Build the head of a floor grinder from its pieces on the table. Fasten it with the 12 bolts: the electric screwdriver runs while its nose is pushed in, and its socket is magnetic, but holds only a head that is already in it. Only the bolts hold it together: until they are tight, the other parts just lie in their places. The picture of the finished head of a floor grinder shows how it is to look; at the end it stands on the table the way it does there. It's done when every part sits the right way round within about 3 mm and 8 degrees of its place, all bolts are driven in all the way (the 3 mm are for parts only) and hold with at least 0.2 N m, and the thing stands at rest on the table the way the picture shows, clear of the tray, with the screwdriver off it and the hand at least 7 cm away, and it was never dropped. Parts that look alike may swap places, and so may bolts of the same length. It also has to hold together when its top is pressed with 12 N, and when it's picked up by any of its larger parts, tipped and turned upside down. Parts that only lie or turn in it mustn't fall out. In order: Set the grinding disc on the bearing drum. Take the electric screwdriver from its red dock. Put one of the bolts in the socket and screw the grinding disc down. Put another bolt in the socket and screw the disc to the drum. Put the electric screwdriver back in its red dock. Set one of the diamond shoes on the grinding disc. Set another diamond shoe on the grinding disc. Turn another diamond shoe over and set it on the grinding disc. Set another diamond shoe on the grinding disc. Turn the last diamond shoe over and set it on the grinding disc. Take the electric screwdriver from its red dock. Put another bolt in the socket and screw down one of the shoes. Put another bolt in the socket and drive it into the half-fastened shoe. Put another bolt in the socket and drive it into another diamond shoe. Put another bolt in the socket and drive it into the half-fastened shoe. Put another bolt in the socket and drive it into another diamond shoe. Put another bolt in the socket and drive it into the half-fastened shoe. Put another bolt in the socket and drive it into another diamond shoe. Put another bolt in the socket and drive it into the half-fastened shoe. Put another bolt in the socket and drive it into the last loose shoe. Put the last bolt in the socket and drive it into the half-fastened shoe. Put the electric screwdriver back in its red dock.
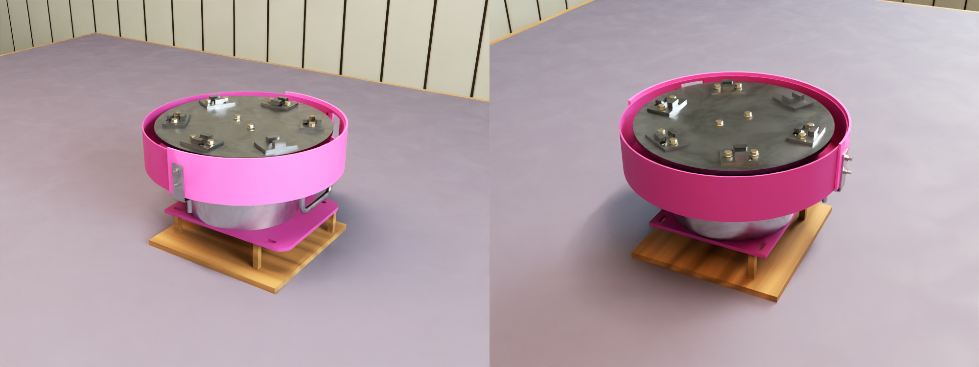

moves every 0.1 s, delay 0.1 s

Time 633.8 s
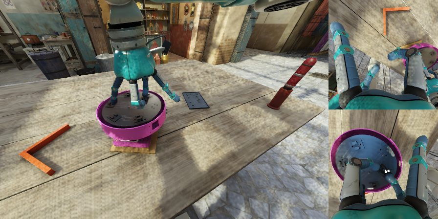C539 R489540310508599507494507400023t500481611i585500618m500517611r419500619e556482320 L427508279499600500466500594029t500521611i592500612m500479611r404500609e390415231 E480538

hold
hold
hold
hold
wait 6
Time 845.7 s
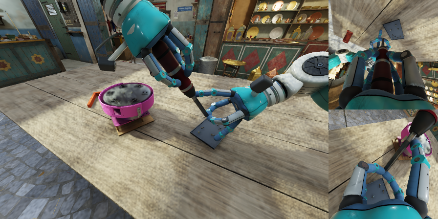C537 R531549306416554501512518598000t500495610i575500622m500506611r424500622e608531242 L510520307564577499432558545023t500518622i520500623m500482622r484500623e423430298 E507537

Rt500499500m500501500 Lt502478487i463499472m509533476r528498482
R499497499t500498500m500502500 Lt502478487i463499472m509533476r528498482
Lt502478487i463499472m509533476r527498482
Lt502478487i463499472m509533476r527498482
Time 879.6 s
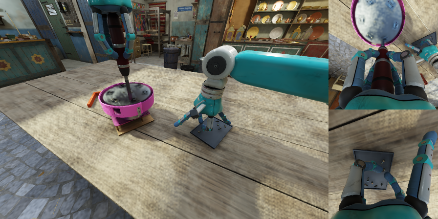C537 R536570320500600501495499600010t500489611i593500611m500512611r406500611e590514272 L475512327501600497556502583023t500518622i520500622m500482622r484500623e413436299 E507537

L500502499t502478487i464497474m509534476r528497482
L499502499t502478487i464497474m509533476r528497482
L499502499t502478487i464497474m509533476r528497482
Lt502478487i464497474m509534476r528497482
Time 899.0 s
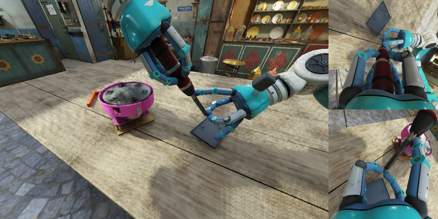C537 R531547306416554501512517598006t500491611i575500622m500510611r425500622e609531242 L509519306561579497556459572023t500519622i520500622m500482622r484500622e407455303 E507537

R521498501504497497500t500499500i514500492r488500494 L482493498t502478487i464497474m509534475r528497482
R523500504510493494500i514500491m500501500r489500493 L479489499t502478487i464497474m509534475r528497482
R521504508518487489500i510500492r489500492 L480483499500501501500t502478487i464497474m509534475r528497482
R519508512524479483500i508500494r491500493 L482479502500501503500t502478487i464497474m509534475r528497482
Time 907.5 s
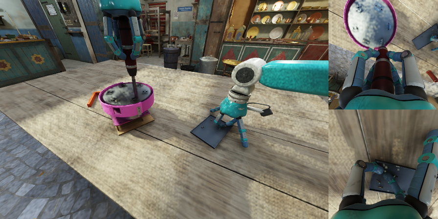C537 R562578327501600500402501478002t500492610i596500609m500508610r406500611e603510270 L480513329500600498570501571023t500519622i520500622m500482622r484500622e415442302 E507537

Rt500504501m500496501 Lt502478487i464497474m509533477r527497483
Rt500500499m500499499 Lt502478487i464497474m509533476r527497483
Rt500502498i497500502m500496497r499500499 Lt502478487i464497474m509533476r527497483
R501499499i495500504m500496496r501500500 Lt502478487i464497474m509533476r527497483
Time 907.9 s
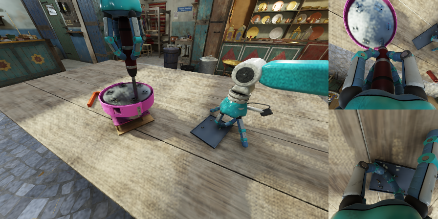C537 R562578327501600500402501478000t500494610i596500609m500506610r406500611e603510270 L480514329500600498570501571023t500519622i520500622m500482622r484500622e415443302 E507537

R501494499t500503499m500495497r501500501 Lt502478486i464497474m509533476r527497482
R500487500i497500503r501500501 Lt502478487i464497474m509533477r527497483
R499482500t500504498i496500503m500494496r501500500 Lt502478487i464497474m509533477r527497483
R499487500t500504497i495500504m500493495r502500501 L499503499t502478487i464497474m509533477r527497483
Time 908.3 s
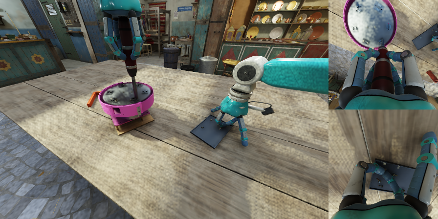C537 R562576327501600500402501478000t500494610i592500612m500506610r409500613e604509270 L480514329500600498570502571023t500519622i520500622m500482622r484500622e415443302 E507537

Rt500505496i495500504m500492494r502500502 Lt502478487i464497474m509533476r527497483
R500498499i494500504m500491493r506500504 Lt502478487i464497474m509533476r527497483
Rt500506496i496500503m500490493 Lt502478487i464497474m509533476r527497483
Rt500506495i498500501m500489492 Lt502478487i464497474m509533477r527497483
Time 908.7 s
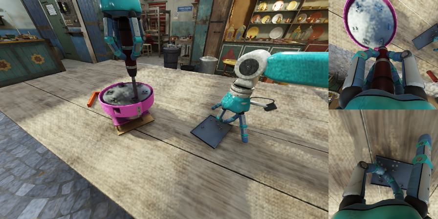C537 R562573327501600500402500478000t500495610i587500616m500506610r411500615e605508270 L480514329500600498570502571023t500519622i520500622m500482622r484500622e415443302 E507537

Rt500507495i498500501r505500503 Lt502478487i464497474m509533476r527497483
Ri499500501m500489491r505500503 Lt502477487i464497474m509534475r527497483
Ri497500502r505500503 L499504499t502478487i464497474m509533476r527497483
Rr504500502 Lt502477486i464497474m509533476r527497482
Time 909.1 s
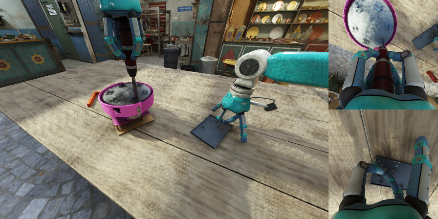C537 R562573327501600500402501478000t500495611i584500618m500505611r418500619e605508270 L480514329500600498570502572023t500519622i520500622m500482622r484500622e415443302 E507537

Ri499500500 L499503499t502477486i464497474m509533476r527497482
Rr502500501 Lt502477487i464497474m509534476r527497483
Rt500506495i500500499m500490492r502500501 Lt502477487i464497474m509534476r527497483
Rt500503497i498500501m500494495r501500500 Lt502477487i464497474m509533476r527497483
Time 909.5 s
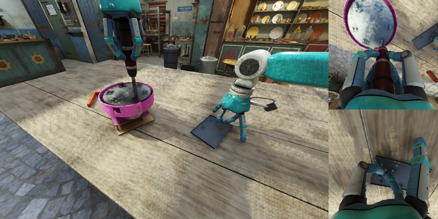C537 R562573327501600500402501478000t500495610i582500619m500505611r422500621e605508270 L480514329500600498570501571023t500519622i520500622m500482622r484500622e415443302 E507537

Rt500502498i499500500m500495496r497500498 Lt502477487i464498474m509533476r527497483
Ri502500499r494500496 Lt502477487i464498474m509534476r527497483
Ri504500497r492500496 Lt502477486i464498473m509534475r527497482
Ri505500497m500495497 Lt502477486i464498473m509534475r527497482
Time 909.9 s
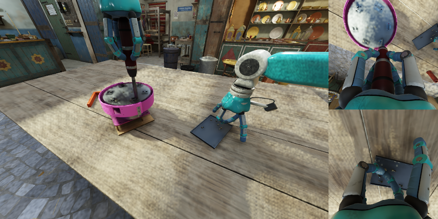C537 R562573327501600500402501478000t500495610i581500619m500505610r421500620e605508270 L480514329500600498570501571023t500519622i520500622m500482622r484500622e415443302 E507537

Rr496500498 Lt502477486i464498474m509533476r527497482
Ri503500498r498500499 Lt502477486i464498474m509533476r527497482
Lt502477486i464498474m509533476r527497482
Rr499500499 Lt502477486i464498474m509534475r527497482
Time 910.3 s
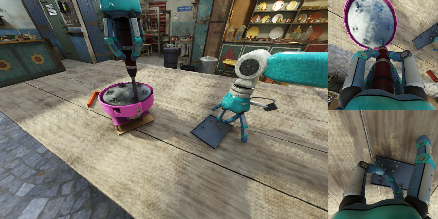C537 R562573327501600500402501478000t500495610i585500616m500505610r414500617e605508270 L480514329500600498570501571023t500519622i520500622m500482622r483500622e415443302 E507537

Rr499500499 Lt502477486i464498474m509534475r527497482
Lt502477486i464498474m509533476r527497482
Lt502477486i464498474m509533476r527497482
Lt502477486i464498474m509533476r527497482
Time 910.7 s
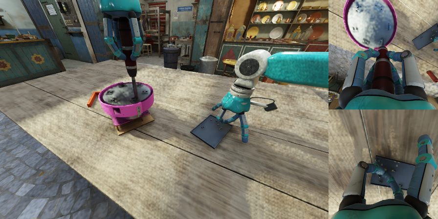C537 R562573327501600500402501478000t500495610i586500616m500504610r413500616e605508270 L480514329500600498570501571023t500519622i520500622m500482622r483500622e415443302 E507537

Rt500503498 Lt502477486i464498474m509534475r528497482
Lt502477486i464498474m509534475r528497482
R500497500500501500500 L500502499t502477486i464498474m509533476r527497482
R499493499500504500500 L500500499t502477486i464498474m509533476r527497482
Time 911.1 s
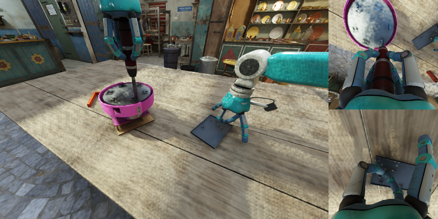C537 R562573327501600500402501479000t500495610i586500616m500504610r413500615e605508270 L480514329500600498570501571023t500519622i520500622m500482622r484500622e415443302 E507537

R497488497500510500500 L500496499t502477486i464498474m509533476r527497482
R494485496500521500500 L500491500t502477486i464498474m509534475r527497482
R492485494500533500500 L500484500t502477486i464498474m509534475r528497482
R489487492500543500500 L500471498t502477486i464498473m509534475r528497482
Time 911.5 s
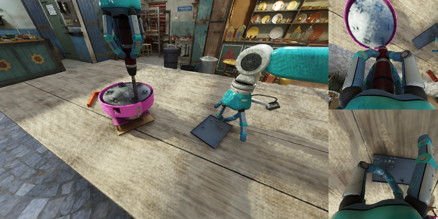C537 R560568326500600500400500503000t500495610i586500616m500504610r413500615e605508269 L480512329499600498570502571023t500519622i520500622m500482622r483500622e415441301 E507537

R487490490501549500500 L500466496500502498500t502477486i464498473m509534475r528497482
R486492490500550500500 L501470494500506496500t502477486i464498473m509534475r528497482
R487491491500551500500 L503477493501510495500t502477486i464498474m509534475r528497482
R487490491500551500500 L504487490501513493500t502477486i464498474m509534475r528497482
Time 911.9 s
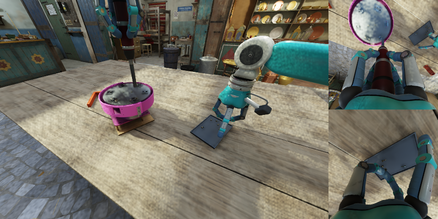C537 R554564322500600500428500569000t500495610i586500616m500504610r413500615e602513267 L480499328504600498574499567023t500519622i520500622m500482622r483500623e412437299 E507537

R488490490500549501500e491510495 L505494487502516491500t502477486i464498473m509534475r528497482
R488491490500545502500 L504497487502516490500t502477486i464498473m509534475r528497482
R488492491499537505500 L504498488503516490500t502477486i464498473m509534475r528497482
R490493491498525509500 L504499487503517490500t502477486i464498474m509534475r528497482
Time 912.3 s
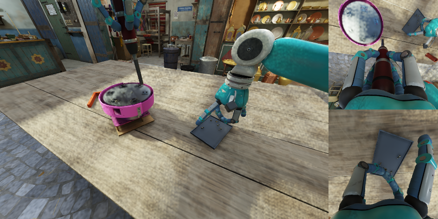C537 R550562319499600500484499599000t500495610i586500616m500504610r413500615e599518266 L482498324515599498586488550023t500519622i520500622m500482622r483500623e407439298 E507537

R491493492499514513500 L504497487504517490500t502477486i464498474m509534475r528497482
R490493492500506516500 L504497486505516490500t502477486i464498473m509534475r528497482
R490493491500501517500 L505497486505516490500t502477486i464498473m509534475r528497482
R491492492500500517500 L505497487505515491500t502477486i464498474m509534476r528497482
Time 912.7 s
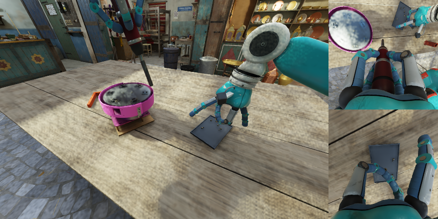C537 R545559315480598500509501600000t500495610i587500616m500504610r413500615e599523260 L484498318529596499592472526023t500519622i520500622m500482622r483500623e400442296 E507537

R491492493500500518500 L505497488506515490500t502477486i464498474m509534476r528497482
R492493493500499518500 L505497489507515490500t502477486i464498473m509534475r528497482
R491492492500500517500 L505498488508515490500t502477486i464498473m509534475r528497482
R491492492500500517500 L505498488508515490500t502477486i464498473m509534475r528497482
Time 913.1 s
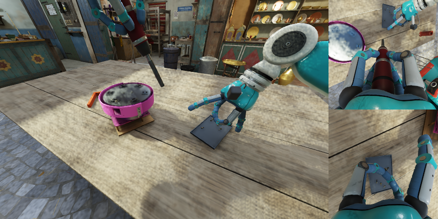C537 R540557312455589500508504600000t500495610i587500615m500504610r413500615e601528253 L487498313543590499590457501023t500519622i520500622m500482622r483500623e395446295 E507537

R491493492500500518500 L505499488508515491500t502477486i464498474m509534476r528497482
R491493492500500518500 L504501489509513491500t502477486i464498473m509534475r528497482
R492493492500500518500 L504507490508511492500t502477486i464498473m509534475r528497482
R492492493501500518500 L503518491506509494500t502477486i464498473m509534475r528497482e494512499
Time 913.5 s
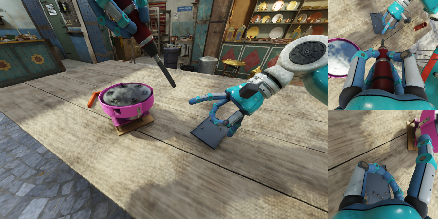C537 R536554309433574500507506600000t500495610i587500615m500504610r413500615e601533246 L490499309555583499581446475023t500519622i520500622m500482622r483500623e390451293 E507537

R493493494501500517500 L505528494504506496500t502477486i464498474m509534476r528497482
R493494494500500516500 L511535497t502477486i464498473m509534475r528497482
R494495494500500513500 L518534498t502477486i464498473m509534475r528497482
R495496496500500509500m500495496r501500500 L524524499t502477486i464498473m509534476r528497482
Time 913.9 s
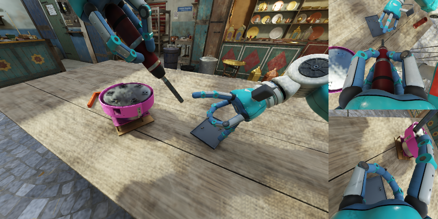C537 R532551306416554501505507600000t500495610i587500615m500504610r413500615e598538239 L493511306560580499574443465023t500519622i520500622m500482622r483500623e390458295 E507537

R497497497500500505500t500504498i499500501m500494496r502500501 L526512498t502477486i464498473m509534476r528497482
Rt500504497i498500502m500493495r503500502 L523503498t502477486i464498473m509534476r528497482
R500498499500500501500i497500502r503500502 L519498499t502477486i464498473m509534476r528497482e519499508
R500498499t500503498m500495497r502500501e500502500 L513497500t502477486i464498473m509534476r528497482
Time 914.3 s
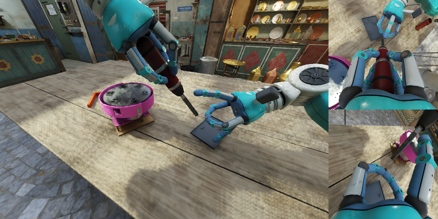C537 R530550305411546501505508600000t500496610i586500616m500504611r414500616e597540237 L504519306560580499575443465023t500519622i520500622m500482622r483500623e400463301 E507537

Ri499500500r499500500 L499500500t502477486i463498473m509534476r528498482
Ri502500499r498500499 Lt502477486i464498474m509534476r528498482
Rr498500499 Lt502477486i464498473m509534476r528498482
Rr499500499 Lt502477486i464498474m509534476r528498482
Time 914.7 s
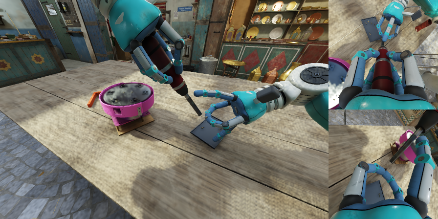C537 R531550305411546501505507600000t500496611i584500617m500504611r414500617e597540237 L505518306560580499575443465023t500519622i520500622m500482622r483500623e402462302 E507537

Ri501500499m500495496 Lt502477486i464498473m509534476r528498482
Lt502477486i464498473m509534476r528498482
Lt502477486i464498473m509534476r528498482
Lt502477486i464498474m509534476r528498482
Lt502477486i464498474m509534476r528498482
Lt502477486i464498473m509534476r528498482
Lt502477486i464498473m509534476r528498482
Lt502477486i464498473m509534476r528498482
Lt502477486i464498474m509534476r528498482
Lt502477486i464498474m509534476r528498482
Lt502477486i464498474m509534476r528498482
Lt502477486i464498473m509534476r528498482
Lt502477486i464498473m509534476r528498482
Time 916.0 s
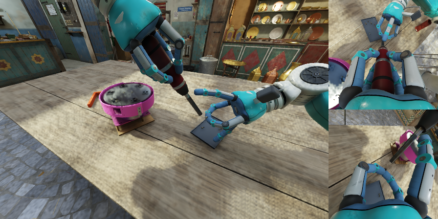C537 R531550306411546501505507600000t500496611i587500616m500504611r414500616e597540237 L505518306560580499575443465023t500519622i520500622m500482622r483500623e402462302 E507537

Lt502477486i464498474m509534476r528498482
Lt502477486i464498474m509534476r528498482
Lt502477486i464498474m509534476r528498482
Lt502477486i464498474m509534476r528498482
Lt502477485i464498473m509534475r528498481
Lt502477485i464498473m509534475r528498481
Lt502477486i464498474m509534476r528498482
Lt502477486i464498474m509534476r528498482
Lt502477486i464498474m509534476r528498482
Lt502477486i464498474m509534476r528498482
Lt502477485i464498473m509534475r528498481
Lt502477485i464498473m509534475r528498481
Lt502477486i464498474m509534476r528498482
Lt502477486i464498474m509534476r528498482
Lt502477486i464498474m509534476r528498482
Lt502477485i464498473m509534475r528498481
Lt502477485i464498473m509534475r528498481
Lt502477486i464498474m509534476r528498482
Lt502477486i464498474m509534476r528498482
Lt502477486i464498474m509534476r528498482
Lt502477485i464498473m509534475r528498481
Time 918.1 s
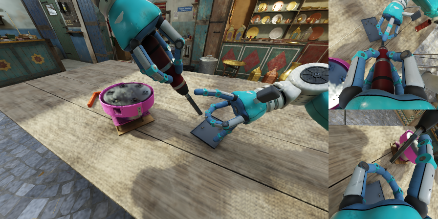C537 R530550305411546501505507600000t500496611i587500616m500504611r414500616e597540237 L505518306560580499575443465023t500518622i520500622m500482622r483500622e402462302 E507537

Lt502477485i464498473m509534475r528498481
Lt502477486i464498474m509534476r528498482
Lt502477486i464498474m509534476r528498482
Lt502477486i464498474m509534476r528498482
Lt502477485i464498473m509534475r528498481
Lt502477485i464498473m509534475r528498481
Lt502477486i464498474m509534476r528498482
Lt502477486i464498474m509534476r528498482
Lt502477486i464498474m509534476r528498482
Lt502477485i464498473m509534475r528498481
Lt502477485i464498473m509534475r528498481
Lt502477486i464498474m509534476r528498482
Lt502477486i464498474m509534476r528498482
Lt502477486i464498474m509534476r528498482
Lt502477485i464498473m509534475r528498481
Lt502477485i464498473m509534475r528498481
Lt502477485i464498473m509534475r528498481
Lt502477486i464498474m509534475r528498481
Lt502477486i464498474m509534475r528498481
Lt502477486i464498474m509534476r528498482
Lt502477485i464498473m509534475r528498481
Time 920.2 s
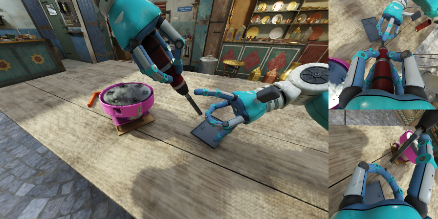C537 R530550305411546501505507600000t500496611i587500616m500504611r414500616e597540237 L505518306560580499575443465023t500518622i520500622m500482622r483500623e402462302 E507537

Lt502477485i464498473m509534475r528498481
Lt502477486i464498474m509534475r528498481
Lt502477486i464498474m509534475r528498481
Lt502477486i464498474m509534475r528498481
Lt502477485i464498473m509534475r528498481
Lt502477485i464498473m509534475r528498481
Lt502477486i464498474m509534475r529498481
Lt502477486i464498474m509534475r529498481
Lt502477486i464498474m509534475r529498481
Lt502477486i464498474m509534475r529498481
Lt502477486i464498474m509534475r529498481
Lt502477486i464498474m509534475r529498481
Lt502477486i464498474m509534475r529498481
Lt502477486i464498474m509534475r529498481
Lt502477486i464498474m509534475r529498481
Lt502477486i464498474m509534475r529498481
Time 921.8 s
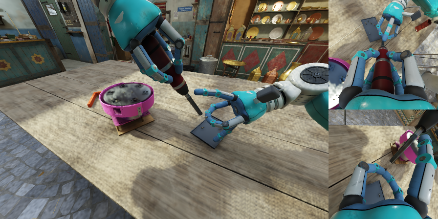C537 R530550305411546501505507600000t500496611i587500616m500504611r414500616e597540237 L505518306560580499575443465023t500518622i520500622m500482622r483500622e402462302 E507537

Lt502477486i464498474m509534475r529498481
Lt502477486i464498474m509534475r529498481
Lt502477486i464498474m509534475r529498481
Lt502477486i464498474m509534475r529498481
Re511494502 Lt502477486i464498474m509534475r529498481
Re526486506 Lt502477486i464498474m509534475r529498481e499504500
Re533479509 Lt502477486i464498474m509534475r529498481
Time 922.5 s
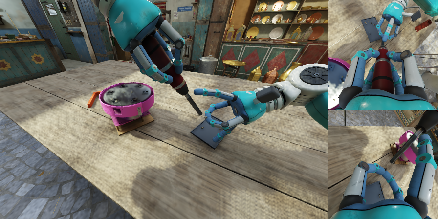C537 R530550305411546501505508600000t500496611i587500616m500504611r414500616e599539237 L505518306560580499575443465023t500518622i520500622m500482622r483500622e402462302 E507537

Rm500494496e532476511 Lt502477486i464498474m509534475r529498481
Rt500504497i499500501m500494495r501500501e529474512 Lt502477486i464498474m509534475r529498481
Rt500505496i498500502m500493494r502500502e526473513 Lt502477486i464498474m509534475r529498481
Ri497500502m500492494r504500502e522472514 Lt502477486i464498474m509534475r529498481
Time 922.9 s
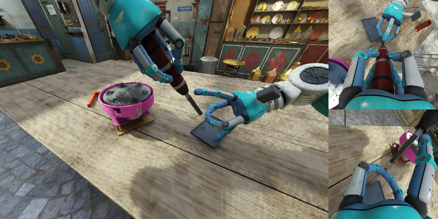C537 R530550305411546501505508600000t500496611i586500616m500504611r414500616e613528242 L505518306560580499575443465023t500518622i520500622m500482622r483500622e402463302 E507537

Rt500506496i495500503m500491493e519471515 L499498499t502477486i464498474m509534475r529498481
Rt500507495m500490492r502500501e516471515 Lt502477486i464498474m509534475r529498481
Ri495500502r504500502e514471515 Lt502477486i464498474m509534475r529498481
Rt500508494i495500502m500488491r505500503e511472515 Lt502477486i464498474m509534475r529498481
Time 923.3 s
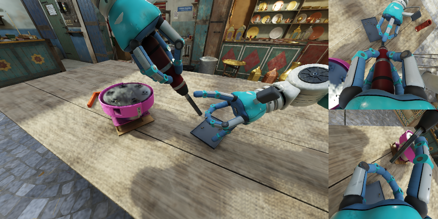C537 R530550305411546501505508600000t500496611i582500619m500504611r417500618e622516248 L505518306560580499575443465023t500518622i520500622m500482622r483500622e402463302 E507537

Ri495500502r506500503e508474515 Lt502477486i464498474m509534475r529498481
Ri497500502 Lt502477486i464498474m509534475r529498481
Rm500488490r503500501 Lt502477486i464498474m509534475r529498481
R500499499i498500501r502500501 Lt502477486i464498474m509534475r529498481
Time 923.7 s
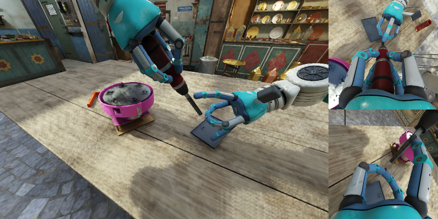C537 R530549305411546501505508600000t500496611i577500621m500504612r423500621e625506253 L505518306560580499575443465023t500518622i520500622m500482622r483500622e402463301 E507537

Lt502477486i464498474m509534475r529498481
Lt502477486i464498474m509534475r529498481
Lt502477486i464498474m509534475r529498481
Lt502477486i464498474m509534475r529498481
Lt502477486i464498474m508534475r529498481
Lt502477486i464498474m508534475r529498481
Lt502477486i464498474m508534475r529498481
Lt502477486i464498474m508534475r529498481
Lt502477486i464498474m508534475r529498481
Lt502477486i464498474m508534475r529498481
Lt502477486i464498474m508534475r529498481
Lt502477486i464498474m508534475r529498481
Lt502477486i464498474m508534475r529498481
Lt502477486i464498474m508534475r529498481
Lt502477486i464498474m508534475r529498481
Lt502477486i464498474m508534475r529498481
Lt502477486i464498474m508534475r529498481
Lt502477486i464498474m508534475r529498481
Lt502477486i464498474m508534475r529498481
Lt502477486i464498474m508534475r529498481
Lt502477486i464498474m508534475r529498481
Lt502477486i464498474m508534475r529498481
Lt502477486i464498474m508534475r529498481
Lt502477486i464498474m508534475r529498481
Lt502477486i464498474m508534475r529498481
Lt502477486i464498474m508534475r529498481
Lt502477486i464498474m508534475r529498481
Lt502477486i464498474m508534475r529498481
Lt502477486i464498474m508534475r529498481
Lt502477486i464498474m508534475r529498481
Lt502477486i464498474m508534475r529498480
Lt502477486i464498474m508534475r529498480
Lt502477486i464498474m508534475r529498480
Lt502477486i464498474m508534475r529498480
Lt502477486i464498474m508534475r529498480
Lt502477486i464498474m508534475r529498480
Lt502477486i464498474m508534475r529498480
Lt502477486i464498474m508534475r529498480
Lt502477486i464498474m508534475r529498480
Lt502477486i464498474m508534475r529498480
Lt502477486i464498474m508534475r529498480
Lt502477486i464498474m508534475r529498480
Lt502477486i464498474m508534475r529498480
Lt502477486i464498474m508534475r529498480
Lt502477486i464498474m508534475r529498480
Lt502477486i464498474m508534475r529498480
Lt502477486i464498474m508534475r529498480
Lt502477486i464498474m508534475r529498480
Lt502477486i464498474m508534475r529498480
Lt502477486i464498474m508534475r529498480
